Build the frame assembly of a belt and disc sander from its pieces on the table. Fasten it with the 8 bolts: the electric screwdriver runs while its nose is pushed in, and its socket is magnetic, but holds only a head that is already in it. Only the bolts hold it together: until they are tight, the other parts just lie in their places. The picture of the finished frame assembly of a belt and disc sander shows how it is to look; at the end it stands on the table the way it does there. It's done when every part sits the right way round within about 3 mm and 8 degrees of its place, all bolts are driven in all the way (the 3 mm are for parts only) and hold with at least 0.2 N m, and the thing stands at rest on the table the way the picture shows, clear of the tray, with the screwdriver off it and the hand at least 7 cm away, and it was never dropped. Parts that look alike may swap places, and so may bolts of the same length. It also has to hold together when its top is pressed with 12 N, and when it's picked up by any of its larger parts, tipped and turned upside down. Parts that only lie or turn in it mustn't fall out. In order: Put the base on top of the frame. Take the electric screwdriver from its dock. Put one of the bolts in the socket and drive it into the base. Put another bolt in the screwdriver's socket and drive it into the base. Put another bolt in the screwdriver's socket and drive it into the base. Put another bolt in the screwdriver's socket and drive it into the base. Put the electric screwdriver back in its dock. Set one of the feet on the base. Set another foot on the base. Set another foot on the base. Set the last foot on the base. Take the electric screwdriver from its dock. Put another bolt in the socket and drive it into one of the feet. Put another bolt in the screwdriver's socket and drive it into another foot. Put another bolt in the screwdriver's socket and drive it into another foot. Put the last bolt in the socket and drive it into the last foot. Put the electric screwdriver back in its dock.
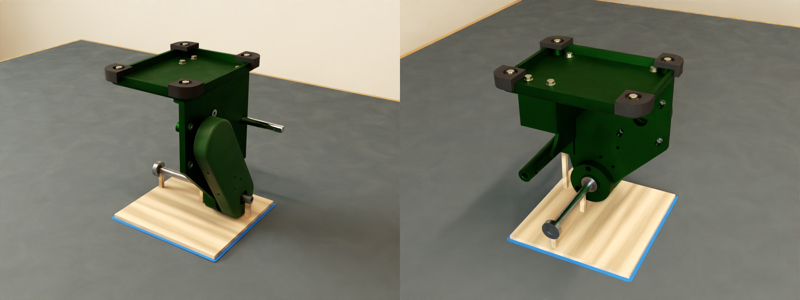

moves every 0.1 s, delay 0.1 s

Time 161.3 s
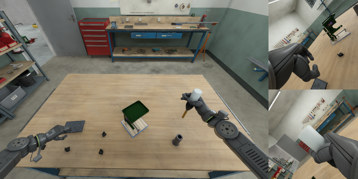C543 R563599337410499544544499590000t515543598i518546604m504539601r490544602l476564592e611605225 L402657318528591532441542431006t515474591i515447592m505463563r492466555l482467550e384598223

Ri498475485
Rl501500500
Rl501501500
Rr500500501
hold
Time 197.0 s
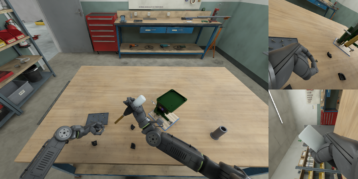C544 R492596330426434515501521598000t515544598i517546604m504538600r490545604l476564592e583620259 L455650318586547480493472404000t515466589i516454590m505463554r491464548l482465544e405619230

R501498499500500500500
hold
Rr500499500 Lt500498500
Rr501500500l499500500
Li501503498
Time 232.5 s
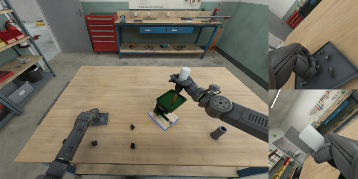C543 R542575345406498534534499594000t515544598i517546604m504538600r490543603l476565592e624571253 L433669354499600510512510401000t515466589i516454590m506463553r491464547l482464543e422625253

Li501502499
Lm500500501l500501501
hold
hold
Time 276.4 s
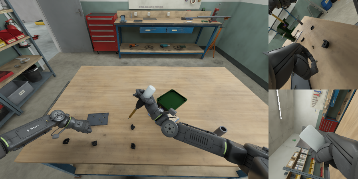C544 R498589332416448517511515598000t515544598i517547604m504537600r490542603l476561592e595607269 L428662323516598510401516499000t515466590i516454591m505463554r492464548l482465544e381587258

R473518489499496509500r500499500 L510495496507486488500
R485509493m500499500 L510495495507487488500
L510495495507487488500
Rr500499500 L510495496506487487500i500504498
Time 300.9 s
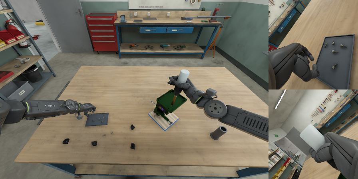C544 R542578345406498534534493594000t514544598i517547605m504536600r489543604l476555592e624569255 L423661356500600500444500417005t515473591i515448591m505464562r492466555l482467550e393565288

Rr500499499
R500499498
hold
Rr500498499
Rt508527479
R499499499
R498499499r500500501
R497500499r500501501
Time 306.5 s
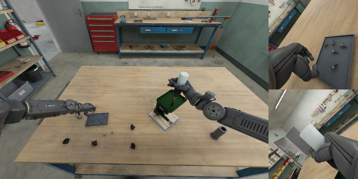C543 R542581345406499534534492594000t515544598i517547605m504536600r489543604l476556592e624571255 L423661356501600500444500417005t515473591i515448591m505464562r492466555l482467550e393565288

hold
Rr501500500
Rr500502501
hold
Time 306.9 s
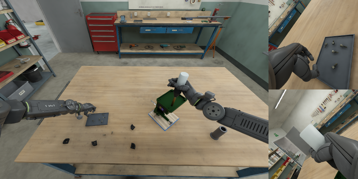C543 R542581345406499534534492594000t515544598i517547605m504536600r489542603l476556592e624571255 L423661356501600500444500417005t515473591i515448591m505464562r492466555l482467550e393565288

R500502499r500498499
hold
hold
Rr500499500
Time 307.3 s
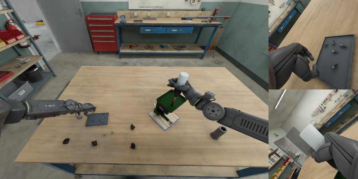C543 R542581345406499534534492594000t515544598i517547605m504536600r489542603l476556592e624571255 L423661356501600500444500417005t515473591i515448591m505464562r492466555l482467550e393565288

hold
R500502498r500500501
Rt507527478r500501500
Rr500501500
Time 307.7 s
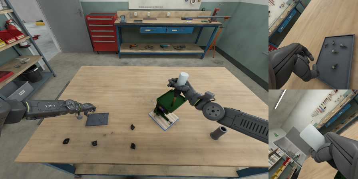C543 R542581345406499534534492594000t515544598i517547605m504536600r489542604l476556592e624571255 L423661356501600500444500417005t515473591i515448591m505464562r492466555l482467550e393565288

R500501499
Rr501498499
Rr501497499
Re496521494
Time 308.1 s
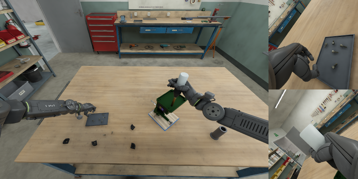C543 R542581345406499534534492594000t515544598i517547605m504536600r489543603l476556592e624571255 L423661356501600500444500417005t515473591i515448591m505464562r492466555l482467550e393565288

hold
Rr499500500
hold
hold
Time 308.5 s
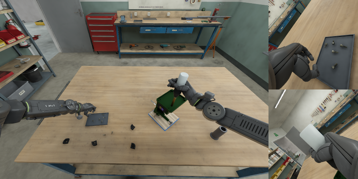C543 R542581345406499534534492594000t515544598i517547605m504536600r489542603l476556592e623575253 L423661356501600500444500417005t515473591i515448591m505464562r492466555l482467550e393565288

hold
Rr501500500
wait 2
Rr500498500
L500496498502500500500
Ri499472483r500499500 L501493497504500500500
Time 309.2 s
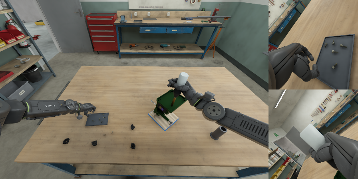C543 R542581345406499534534492594000t515544598i517547605m504536600r489542604l476556592e623576253 L423661356501600500444500417005t515473591i515448591m505464562r492466555l482467550e393565288

Rr500502501 L501489495509499500500
L501488493513498499500
L501489491517497499500
Rr500498499 L501491490520497499500e481509475
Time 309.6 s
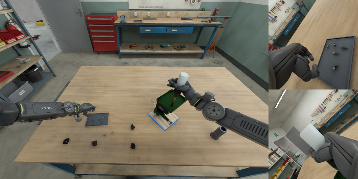C543 R542581345406499534534492594000t515544598i517547605m504536600r489544605l476556592e623576253 L424657355501599513446512417005t515473591i515448591m505464562r492466555l482467550e388563284

L502492489522497499500
L501493489522497499500
L501494489518497499500
L501497490512496499500
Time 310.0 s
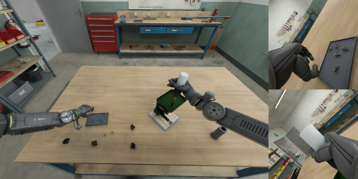C543 R542581345406499534534492594000t515544598i517547605m504536600r489543604l476556592e623576253 L424654352501593537449532420005t515473591i515448591m505464562r492466555l482467550e383568275

L501501491503496499500
L502504493494496499500
L501508494485497499500e505492509
L502509495480497499500
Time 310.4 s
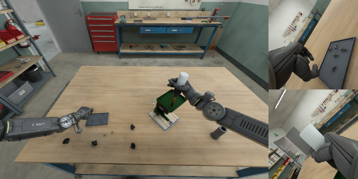C543 R542581345406499534534492594000t515544598i517547605m504536600r489543604l476556592e623575253 L424656350500594534453530417005t515473591i515448591m505464562r492466555l482467550e383567275

L502510496478497499500e513483524
L502509496478497499500
L501508497480497500500
L500505497484498500500
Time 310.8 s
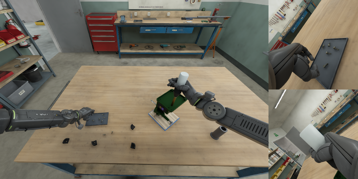C544 R539581347406499533533492594000t515544598i517547605m504536600r489543604l476556592e620575256 L422659349501600510456509410005t515473591i515448591m505464562r492466555l482467550e385561284

L499503498489498501500
hold
L500500499
hold
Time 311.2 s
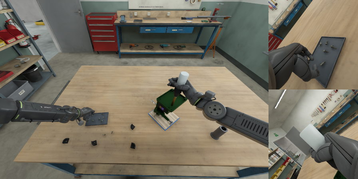C544 R539580347406499533533492594000t515544598i517547605m504536600r489543604l476556592e620575255 L421660348500600500458500409005t515473591i515448591m505464562r492466555l482467550e388557289

hold
hold
hold
Rr501498499
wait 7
L501500499
L503504498500498500500
Ri499472483 L506509497500496499500
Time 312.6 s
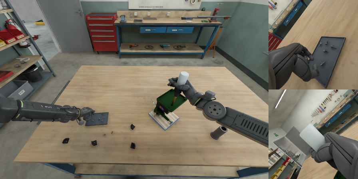C544 R539580347406499533533492594000t515544598i517547605m504536600r490542603l476556592e620575256 L422660348500600500458500409005t515473591i515448591m505464562r492466555l482467550e389557289

L508514495500495499500e500516499
L509516495500495500500
L506515496500496500500e500519497
L504512497
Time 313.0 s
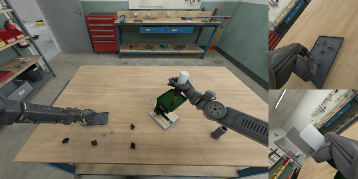C544 R539580347406499533533492594000t515544598i517547605m504536600r490542603l476556592e621575256 L424664347500600500463500407005t515473591i515448591m505464562r492466555l482467550e389562289

hold
L500504499
Rl501499500
hold
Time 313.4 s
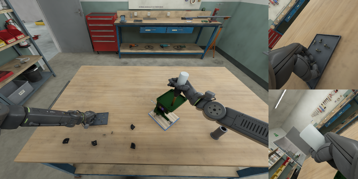C544 R539581347406499533533492594000t515544598i517547605m504536600r490542603l476556592e620575256 L425667346500600500464500407005t515473591i515448591m505464562r492466555l482467550e389565288

hold
Rl500499500
hold
L500500499
L500501499
hold
L500501499
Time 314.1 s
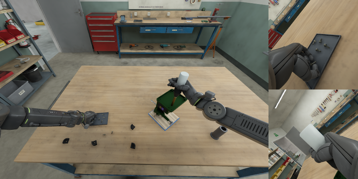C544 R539580347406499533533492594000t515544598i517547605m504536600r490542603l476556592e620575256 L425668346501600500464500407005t515473591i515448591m505464562r492466555l482467550e389566288

L500502499
hold
L500501499t500498499i500502500m500500499
Rt508528477 Lt501495498i501505499m500500498r500500498l501500498
Lt501493497i501506497m500500497
Li501505498m500500497r500500498
L500501499t500496499i500504499m500500497r500500498l500500498
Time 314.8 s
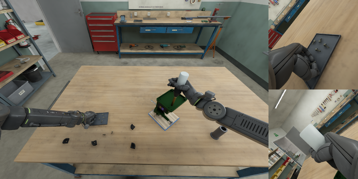C544 R539581347406499533533492594000t515544598i517547605m504536600r490542603l476556592e620575256 L425668346501600500464500407000t515469589i516452590m505464561r492466554l482467548e389566288

Lt499502503i499499503m500500503r500500502l500501502
Ri499471483 Lt499503502i499498502
L500501500t500501500i500501500m500499502r500500501l500500501
Lm500500498r500500498l500500498
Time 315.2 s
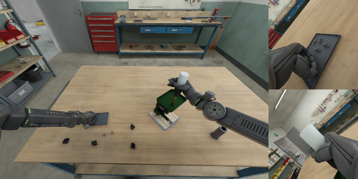C544 R539581347406499533533492594000t515544598i517547605m504536600r490542603l476556592e620575256 L425668346501600500464500407000t515468589i516453590m506464562r492466555l482468549e389566288

Lt500497499i500503500
L500501499m500500497r500500498l501500498
Lm500500497r500500498l500499498
hold
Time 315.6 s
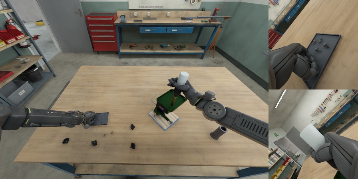C544 R539581347406499533533492594000t515544598i517547605m504536600r490542603l476556592e620575256 L425668347501600500464500407000t515467589i516455590m506464558r492466552l483467547e389566288

Lm500499498r500499498
hold
Rr499500500
hold
Le488522480
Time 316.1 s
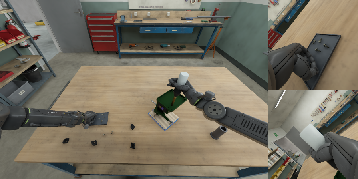C544 R539581347406499533533492594000t515544598i517547605m504536600r489542603l476556592e620575256 L425668347501600500464500407000t515467589i516455590m506463556r492465550l482466546e389566288

Rl500499500
Rr500501501 Lt500497499i500502500
Lr500500499l500499499
L499500499t501497499m500500499
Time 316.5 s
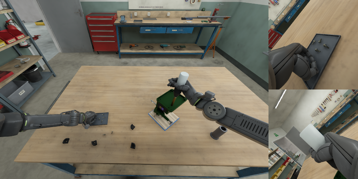C544 R539581347406499533533492594000t515544598i517547605m504536600r488544604l476556592e620575256 L425668347501600500464500407000t515467589i516455590m506463556r492465550l482466545e386571283

L499498499
L499495498500498500500m499500500
L500492494500495500500m500500501
L500491489500491500500t500497499i501504498
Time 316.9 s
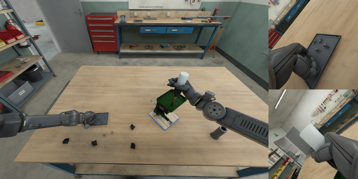C544 R539581347406499533533492594000t515544598i517547605m504536600r488544605l476556592e620575256 L424667346501600500466500406000t515467589i516455591m505463556r492465549l482465545e385571282

Rr501499499 L500493483500486500500t500496499m500500499
L499496478500481500500t500495498i501505497r500499499l500500499
Rr501498499 L499498475500478500500t501494498i501506497m500500498
Rr500497499 L499499474500476500500r500499498
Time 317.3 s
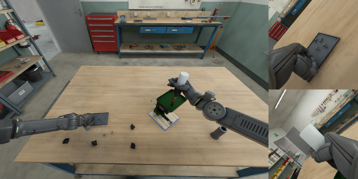C544 R539581347406499533533492594000t515544598i517547605m504536600r489543604l476556592e620575256 L424666339501600500485500401000t515467590i516455591m505463555r492465549l482465544e381573276

L499499474500476500500m500499498l500500499
L498499474500477500500i501506496e496506491
Rr500501501 L498500474500477500500
Rr500502501 L498500476500476501500
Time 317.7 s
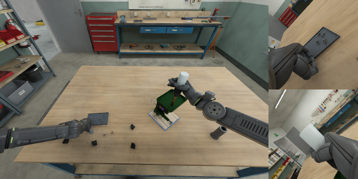C544 R539581347406499533533492594000t515544598i517547605m504536600r489542604l476556592e620575256 L424665331501600500513500401000t515466590i516455591m505462553r492464547l482465543e379576271

L498500480500476501500
L499500485500477501500
Rr500498499 L500500490500477500500
Rr501497499 L500500494500477500500
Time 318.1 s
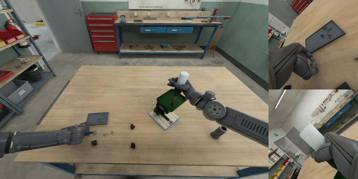C544 R539580347406499533533492594000t515544598i517547605m504536600r489544604l476556592e620575256 L423665325500600500540500408000t515466590i516455591m505462553r492464547l482465543e380578271

L501500497500477500500
Rr500499500 L501500499500478500500e511508512
L501503499500481500500t500495497
L500505500500486501500t500496498i501504497
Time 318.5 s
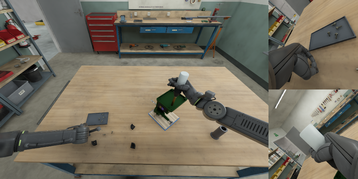C544 R539580347406499533533492594000t515544598i517547605m504536600r489543604l476556592e620575256 L423665324501600500562500421000t515466590i516455591m505462553r492464547l482465543e383581274

Rr500501500 L500508499500492501500t500499500i500501500
L499509499500496501500t500501500i500499500
L500507499t500502500i500498500
Rr501497499 Lt500501500i500500499
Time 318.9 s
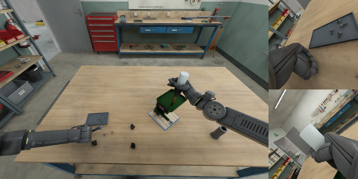C544 R539580347406499533533492594000t515544598i517547605m504536600r489544604l476556592e620575256 L423668324500600500568500426000t515467590i516454591m505462553r492464547l482465543e385583275

Rr501496498 L500500500t500501500i500499500
L499496499t500504500i499496500
Rr500499500 L497489497t500507500i499492500m500501504r500501503l500501503
L495484495t500504500i499496500m500502506
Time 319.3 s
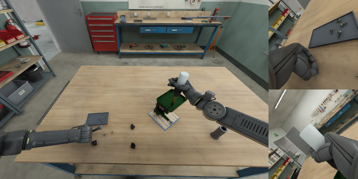C544 R539580347406499533533492594000t515544598i517547605m504536600r490541603l476556592e620575256 L423667324500600500568500426002t515471590i515450591m505462553r492464548l482466544e384583275

L495483494t500503500i500497500m500502506
Rr500501500 L495485494m500500505r500501505l501501504
L497490496m500500504
Ll501501503
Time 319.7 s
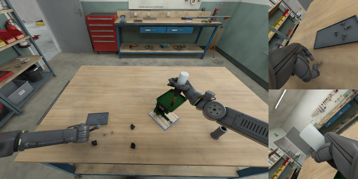C544 R539580347406499533533492594000t515544598i517547605m504536600r489543604l476556592e620575256 L421662322500600500568500426006t515474590i515447591m505464561r492466553l482467548e381580273

Rr500497499
L500500499r500500501l500500501
hold
Rr500501501
Rr500502501
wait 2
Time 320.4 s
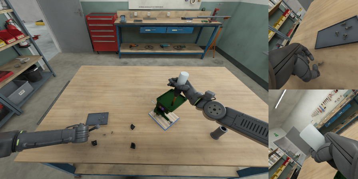C544 R539580347406499533533492594000t515544598i517547605m504536600r489543604l476556592e620575256 L421662322500600500568500426006t515474590i515447591m505464562r492466555l482467550e381580272

Rr500498499
Rr500497499
hold
Rr500499500
Rr500501500
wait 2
Rr501498499
Rr501497499
hold
Rr500499500
Rt507528477
Rr500501501
L500498499500501499500
L500495499501502498500
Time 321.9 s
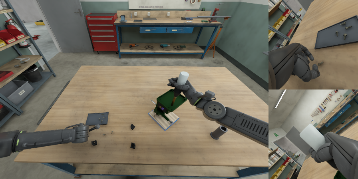C544 R539580347406499533533492594000t514544598i517547605m504536600r489543604l476556592e620575256 L421662322500600500567500426006t515474590i515447591m505464562r492466555l482467550e381580272

L499492500501505496500
L499491501502509495500
L499491501503513492500t500501500i500499500
L499493501504516490500
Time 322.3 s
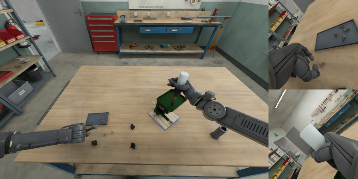C544 R539580347406499533533492594000t514544598i517547605m504536600r489543604l476556592e620575256 L421659323506600502561498420006t515474590i515447591m505464562r492466555l482467550e378577269

Rr500499499 L499494501505518488500i499499500
L499495501505520488500
L499495501505521487500t500501500i500499500
Rr500498499 L499495502505521487500
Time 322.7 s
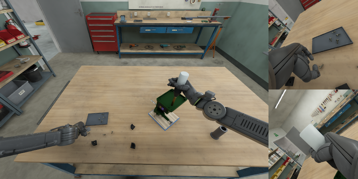C544 R539580347406499533533492594000t514544598i517547605m504536600r489543604l476556592e620575256 L421658324520598504541496409007t515475590i515446591m505464562r492466555l482467550e374572261

L498495502505520487500i500499500
L498495502505520487500t500501500
Rr500499500 L499496502505520487500i499499500
L499496502505521487500
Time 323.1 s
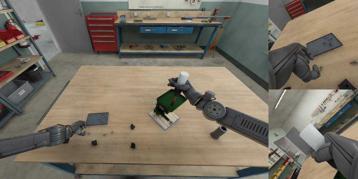C544 R539580347406499533533492594000t514544598i517547605m504536600r489542603l476556592e620575256 L421656325535594503518496402009t515476590i515445591m505464562r492466555l482467550e371569256

L499496502505521487500t500501500i500499500
Rr500501500 L499496503505520487500
L499496502505520489500
L500497503505520491500
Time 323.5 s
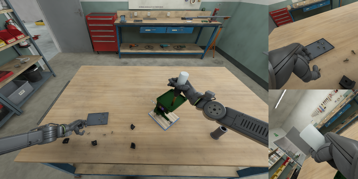C544 R539580347406499533533492594000t514544598i517547605m504536600r489542603l476556592e620575256 L421656325547588498496500400010t515477590i515444591m505464562r492466555l482467550e371568256

Rr501498500 L500498502505521495500
L500500502505522499500e506499517
L501501501506523502500
Rr499500500 L501502501506522504500
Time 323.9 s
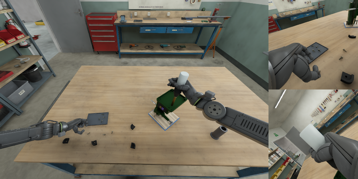C544 R539580347406499533533492594000t514544598i517547605m504536600r490542604l476556592e620575256 L421655326550586491469508405010t515477590i515444591m505464562r492466555l482467550e373566263

L502503501507522506500
L502503502507522507500
L502502502508522507500
L502502502508522507500
